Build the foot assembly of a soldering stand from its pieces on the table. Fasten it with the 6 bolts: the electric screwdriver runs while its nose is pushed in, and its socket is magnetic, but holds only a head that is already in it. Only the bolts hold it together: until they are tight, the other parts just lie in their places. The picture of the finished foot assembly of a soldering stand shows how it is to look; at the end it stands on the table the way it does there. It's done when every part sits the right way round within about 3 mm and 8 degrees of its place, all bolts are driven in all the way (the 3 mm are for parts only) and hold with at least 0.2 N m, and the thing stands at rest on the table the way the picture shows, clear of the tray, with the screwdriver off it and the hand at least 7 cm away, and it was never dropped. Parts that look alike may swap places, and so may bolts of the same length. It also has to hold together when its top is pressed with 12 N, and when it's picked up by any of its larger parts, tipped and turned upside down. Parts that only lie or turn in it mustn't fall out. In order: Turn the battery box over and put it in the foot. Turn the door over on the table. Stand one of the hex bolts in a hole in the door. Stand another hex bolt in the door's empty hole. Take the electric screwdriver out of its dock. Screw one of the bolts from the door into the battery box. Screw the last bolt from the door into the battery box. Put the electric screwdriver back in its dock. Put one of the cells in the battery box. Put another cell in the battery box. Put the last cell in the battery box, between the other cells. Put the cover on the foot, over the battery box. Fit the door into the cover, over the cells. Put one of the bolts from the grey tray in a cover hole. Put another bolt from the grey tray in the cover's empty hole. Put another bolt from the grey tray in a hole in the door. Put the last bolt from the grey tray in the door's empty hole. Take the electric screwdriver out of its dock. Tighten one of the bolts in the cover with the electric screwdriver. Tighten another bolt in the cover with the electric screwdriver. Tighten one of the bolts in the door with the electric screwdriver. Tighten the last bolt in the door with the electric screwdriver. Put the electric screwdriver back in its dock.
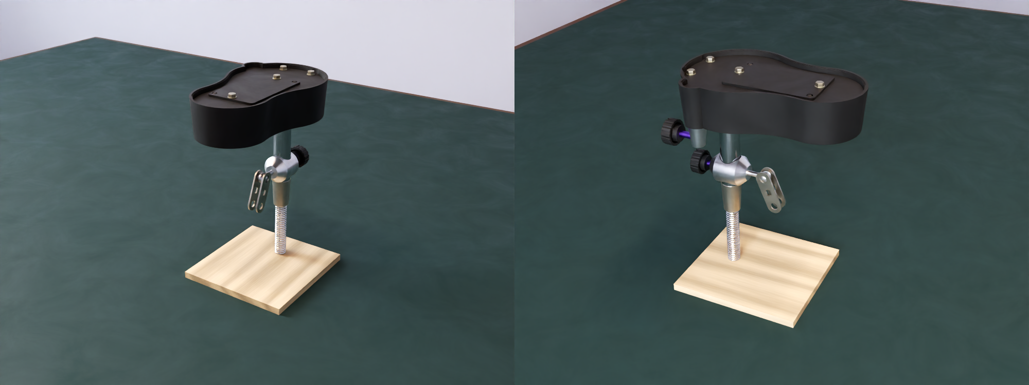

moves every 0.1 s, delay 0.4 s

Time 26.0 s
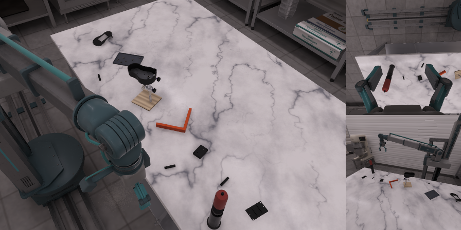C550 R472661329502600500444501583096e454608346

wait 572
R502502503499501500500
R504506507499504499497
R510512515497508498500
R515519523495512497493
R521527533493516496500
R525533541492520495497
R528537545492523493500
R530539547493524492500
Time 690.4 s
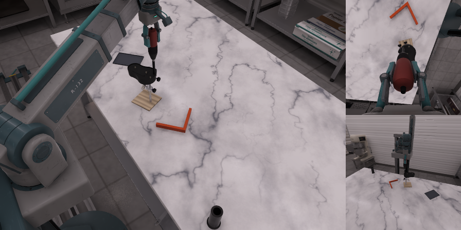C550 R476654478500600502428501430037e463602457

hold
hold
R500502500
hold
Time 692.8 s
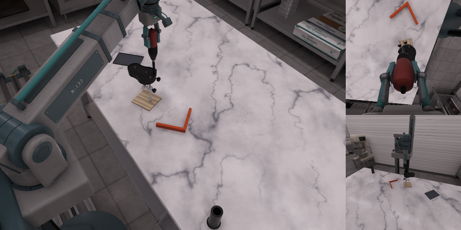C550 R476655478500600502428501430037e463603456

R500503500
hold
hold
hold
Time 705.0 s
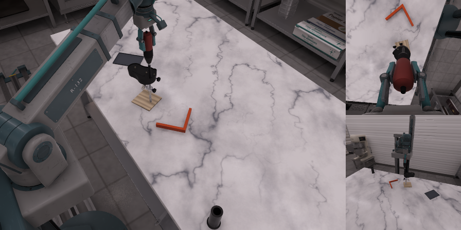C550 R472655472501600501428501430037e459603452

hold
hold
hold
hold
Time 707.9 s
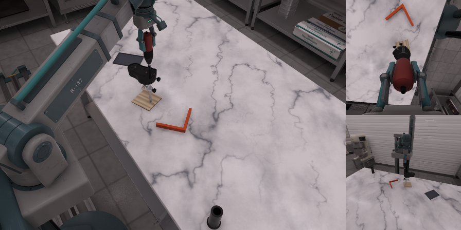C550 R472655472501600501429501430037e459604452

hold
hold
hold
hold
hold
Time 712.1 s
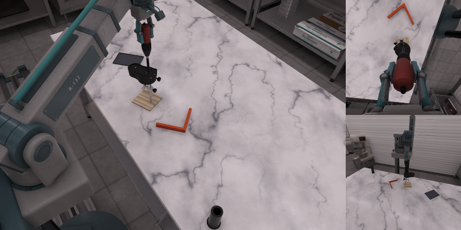C550 R469648477501600501431501428037e457597456

R499504501
hold
R500500500
hold
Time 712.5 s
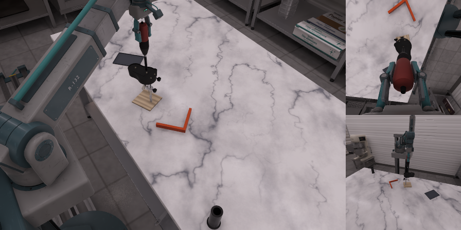C550 R468651480500600501432501427037e456599459

hold
hold
hold
hold
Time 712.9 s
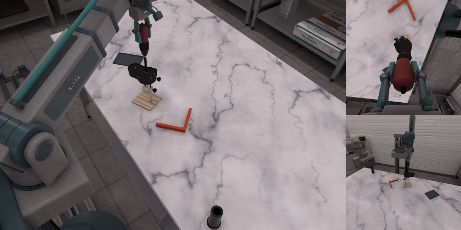C550 R467651480500600501432501427037e456600459

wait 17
R499499499500500499500
R499499498
hold
R500499498
hold
hold
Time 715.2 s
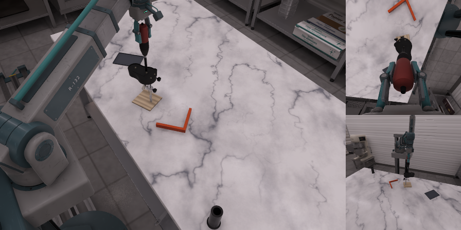C550 R468651480500600501432501427037e456600459

hold
hold
hold
hold
hold
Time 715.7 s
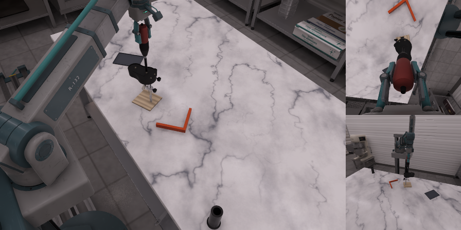C550 R468652480501600501432501427037e456600458

hold
hold
R501499501499500501500
hold
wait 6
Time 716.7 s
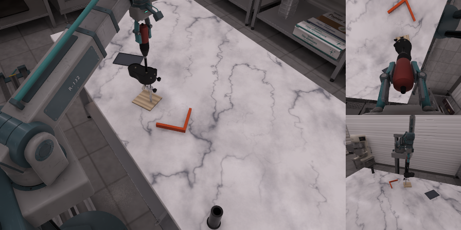C550 R468652480500600500432500427037e456600459

hold
R500500500
R500501500
R500502500
hold
R500501500
hold
R500501500
R500501500
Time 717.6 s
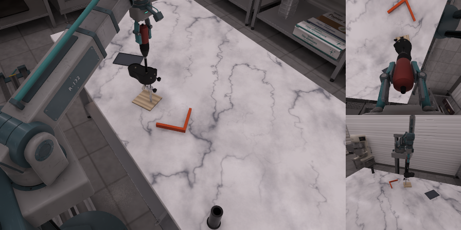C550 R468652480500600500432500427037e456601459

R500502500
R500502500
R500502500
R500501499
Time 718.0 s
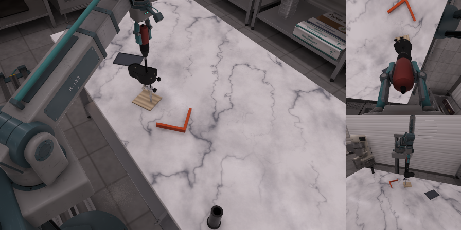C550 R468653480500600500432500427037e456601459

hold
R500502500
hold
R500502500
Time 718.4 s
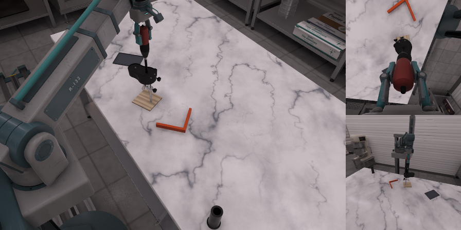C550 R468654480500600500432500427037e456602459

R500502500
hold
hold
R500502500
hold
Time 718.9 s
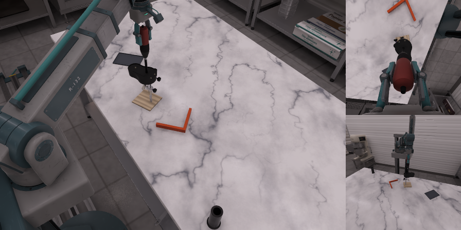C550 R468654480500600500432500427037e456602459

hold
R500502500
hold
R500503500
hold
R500502500
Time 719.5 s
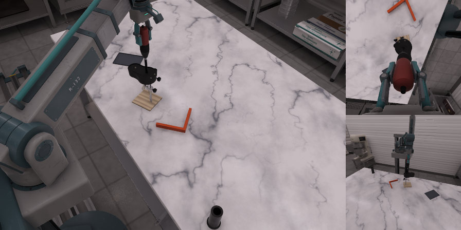C550 R468654480500600500432500427037e456602459

hold
R500502500
hold
hold
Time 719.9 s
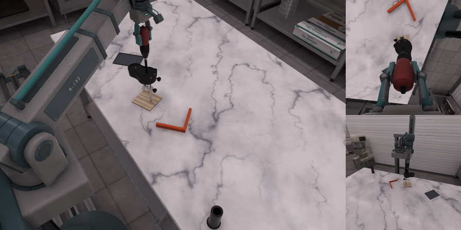C550 R468654480500600500432500427037e456602459

hold
R500503500
hold
R500502500
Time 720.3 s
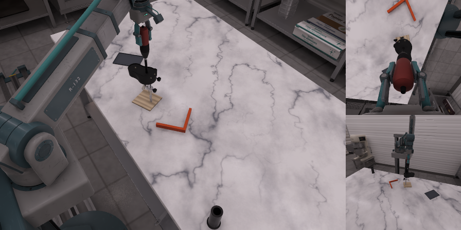C550 R468654480500600500432500427037e456602459

hold
R500502500
hold
hold
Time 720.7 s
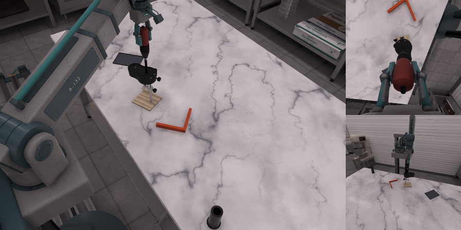C550 R468654480500600500432500427037e456603459

hold
hold
R500503500
hold
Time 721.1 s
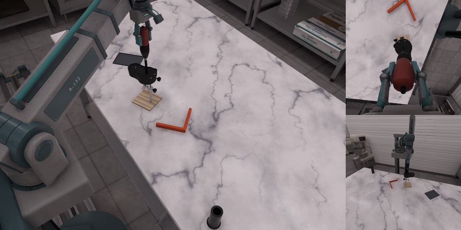C550 R468654480500600500432500427037e456603459

hold
R500502500
hold
hold
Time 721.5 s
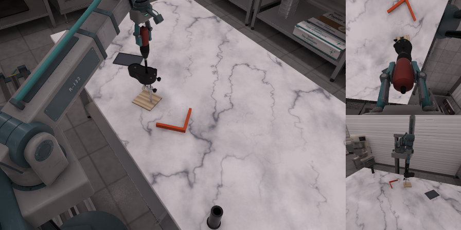C550 R468655480500600500432500427037e456603459

hold
hold
hold
hold
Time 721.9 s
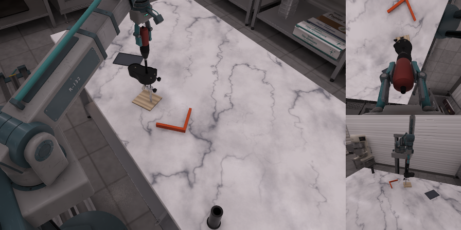C550 R468655480500600500432500427037e456603459

hold
hold
hold
R500503500
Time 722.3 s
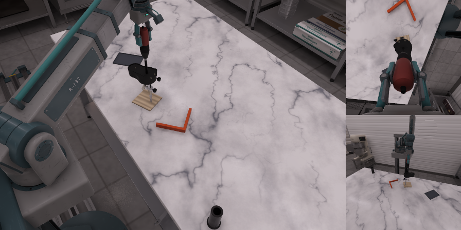C550 R468655480500600500432500427037e456603459

hold
hold
R500502500
hold
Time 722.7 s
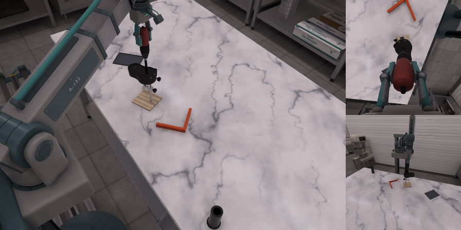C550 R468655480500600500432500427037e456603459

hold
R500503500
hold
hold
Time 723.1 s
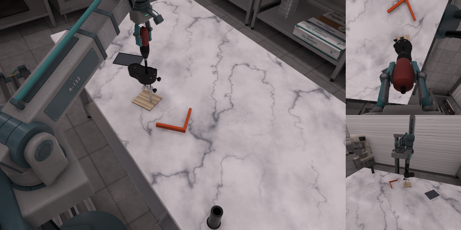C550 R468655480500600500432500427037e456603459

R500502500
hold
hold
hold
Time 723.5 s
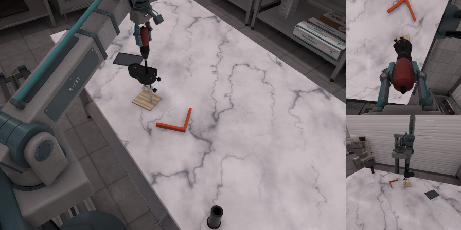C550 R468655480500600500432500427037e456603459

hold
hold
hold
hold
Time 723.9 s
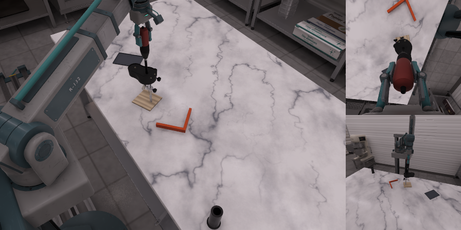C550 R468655480500600500432500427037e456603459

hold
hold
hold
hold
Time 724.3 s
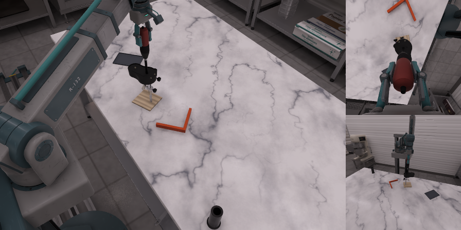C550 R468655480500600500432500427037e456603459

hold
hold
hold
hold
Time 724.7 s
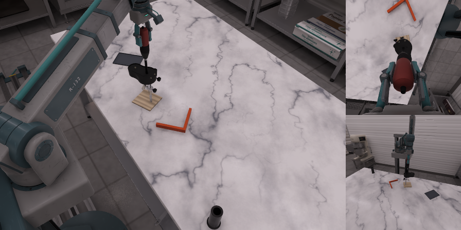C550 R468655480500600500432500427037e456603459

hold
hold
hold
hold
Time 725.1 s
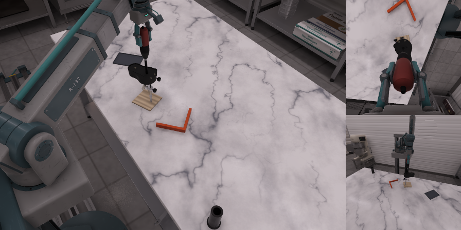C550 R468655480500600500432500427037e456603459

hold
hold
hold
hold
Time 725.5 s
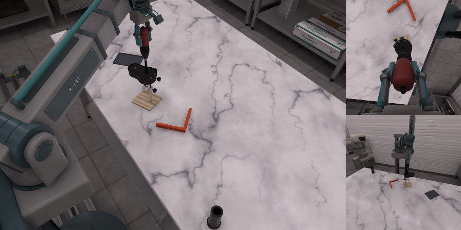C550 R468655480500600500432500427037e456603459

hold
hold
hold
hold
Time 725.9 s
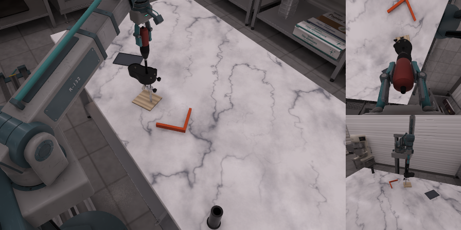C550 R468655480500600500432500427037e456603459

hold
hold
hold
hold
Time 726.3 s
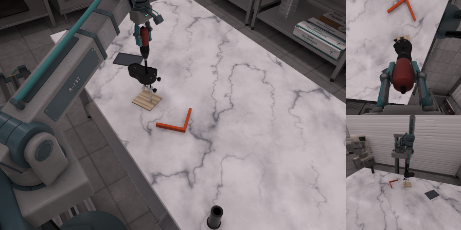C550 R468655480500600500432500427037e456603459

hold
hold
hold
hold
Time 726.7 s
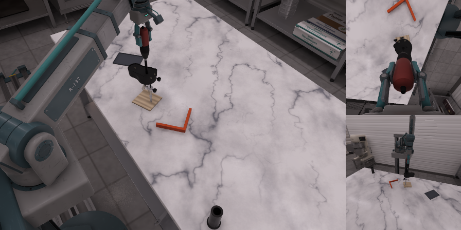C550 R468655480500600500432500427037e456603459

hold
hold
hold
hold
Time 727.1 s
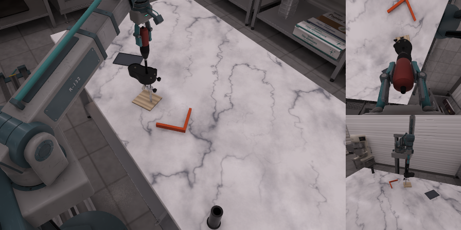C550 R468655480500600500432500427037e456603459

hold
hold
hold
hold
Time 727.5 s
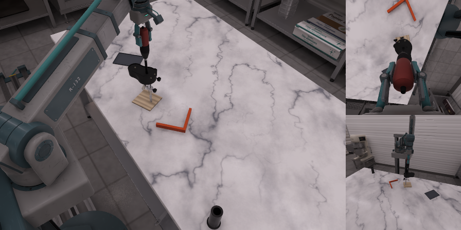C550 R468655480500600500432500427037e456603459

hold
hold
hold
hold
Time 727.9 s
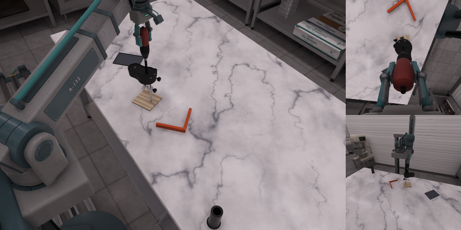C550 R468655480500600500432500427037e456603459

hold
hold
hold
hold
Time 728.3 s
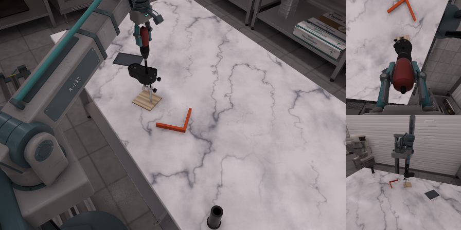C550 R468655480500600500432500427037e456603459

hold
hold
hold
hold
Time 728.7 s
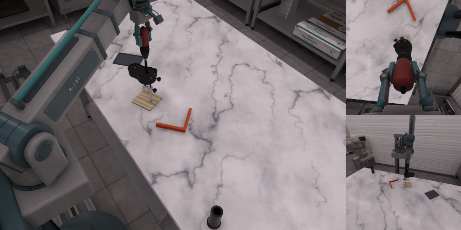C550 R468655480500600500432500427037e456603459

hold
hold
hold
hold
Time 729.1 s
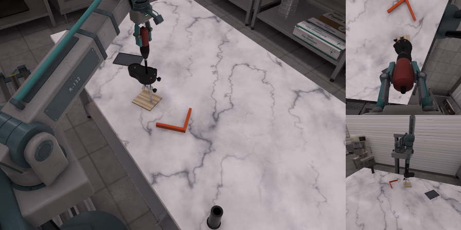C550 R468655480500600500432500427037e456603459

hold
R500501500
R500500500
R500498500
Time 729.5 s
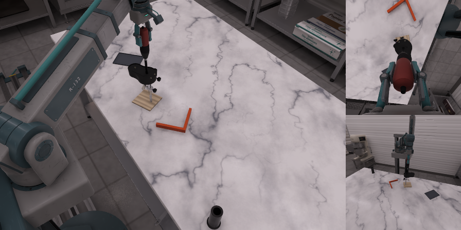C550 R468655480500600500432500427037e456603459

R500495500
R500491500
R500487500
R496483502
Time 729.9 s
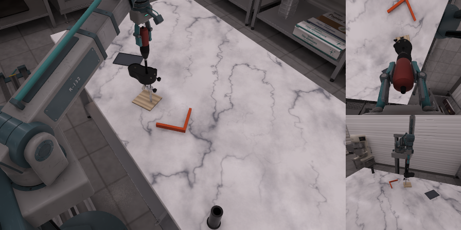C550 R468655480500600500432500427037e456603459

R492482505500498500500
R484484511500496500500
R475484517501494500500
R469486520501493500500
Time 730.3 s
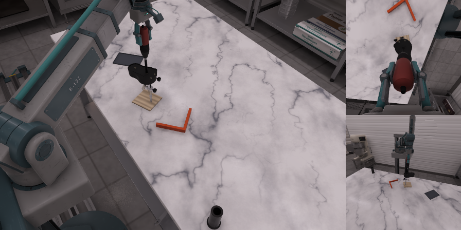C550 R468652480500600500432500427037e456600459

R468490521501493500500
R473495518501494500500
R482499512
R490501507
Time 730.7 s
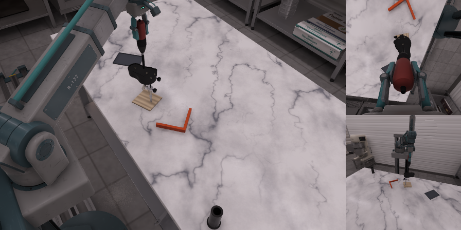C550 R463648483500600500435500424037e451596463

R495502503500499500500
hold
hold
hold
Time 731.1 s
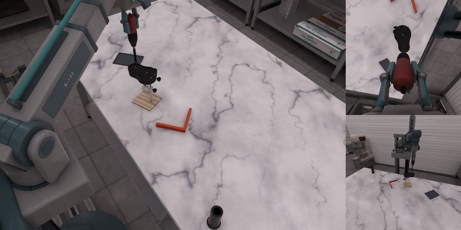C550 R455646489500600501440501420037e446596466

hold
hold
hold
hold
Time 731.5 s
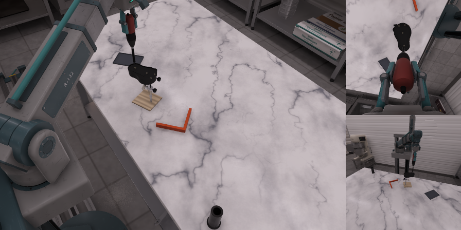C550 R454647489500600501440501420037e445596467

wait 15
R500500499
R501502499
R501505498
R501509497
R501510497
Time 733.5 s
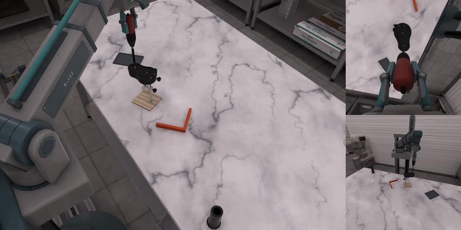C550 R454647489500600501440501420037e445596467

R501509498
R501506499
R500504499
hold
